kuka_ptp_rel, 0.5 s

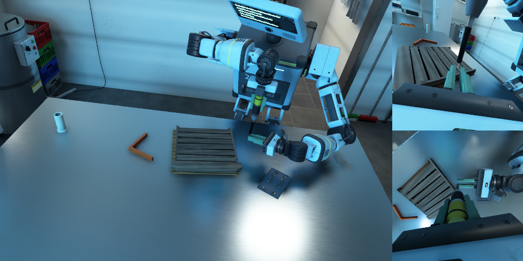R joints 139 8 -89 90 109 -94 82, 453 27 279, 0 0 -100, 0 100 0, 32. L joints 64 34 -45 98 123 -63 105, 452 37 114, -20 -97 -15, -98 20 0, 11. Torso joints 371. Base. Camera 1493 109 937, -74 -24 -63, -36 93 7

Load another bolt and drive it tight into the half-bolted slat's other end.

R: PTP_REL {A1 -1.30, A2 8.58, A3 -1.23, A4 -1.99, A5 -2.08, A6 -1.97, A7 -10.56}
R: GRIP(14.6)
L: PTP_REL {A1 0.81, A2 1.39, A3 1.38, A4 -1.56, A5 0.77, A6 -3.84, A7 -3.74}
